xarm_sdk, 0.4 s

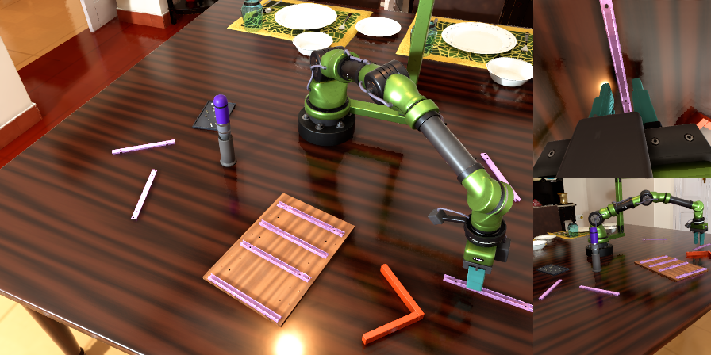R 419 457 39, 1 15 -99, 100 -6 0, 28. Camera 1064 321 819, -66 -33 -68, -41 91 -4
arm.set_servo_cartesian([419.2, 457.4, 39.2, -179.8, -8.7, 86.5])
arm.set_gripper_position(255)

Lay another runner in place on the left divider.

arm.set_servo_cartesian([418.9, 465.0, 14.8, -179.9, -8.8, 86.5])
